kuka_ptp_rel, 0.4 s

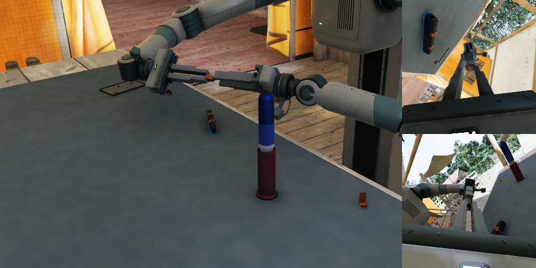R joints 73 25 -85 58 -12 86 -55, 622 -10 150, -50 87 0, 61 36 -71, 12. L joints 37 47 -54 123 -128 11 141, 589 34 147, 50 -87 0, 61 35 71, 30. Torso joints 582. Base. Camera 1254 1118 573, -43 -80 -42, -86 50 -6

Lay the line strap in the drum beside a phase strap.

R: PTP_REL {A1 0.00, A2 0.02, A3 0.00, A4 0.07, A5 -0.01, A6 -0.04, A7 0.00}
R: GRIP(9.3)
L: PTP_REL {A1 -0.69, A2 -3.25, A3 1.24, A4 -1.21, A5 -1.07, A6 1.58, A7 -0.81}
